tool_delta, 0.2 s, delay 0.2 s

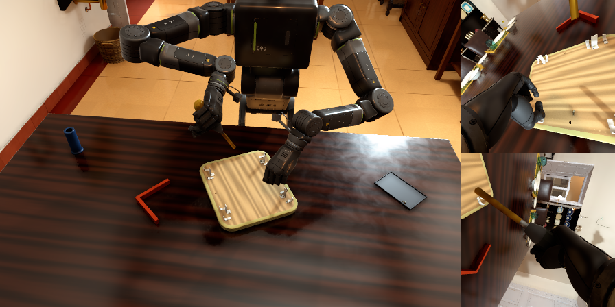R -115 674 819, -74 54 -40, 43 -8 -90, 0, tips 16 52 119, 25 50 126, 5 39 119, -10 38 73, -22 37 70. L 136 862 789, -5 100 1, 69 3 72, 2, tips 17 -34 106, 18 -59 108, 7 -44 74, -10 -40 66, -22 -39 60. Base. Camera 943, -1 68 73, 100 1 0

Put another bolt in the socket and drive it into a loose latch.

R481482525500501500500t511517490i493480490m500499499r500502493l500502489 L510519511504506468501t500500500i500500500m500500499r500500499l500500500 B500500500
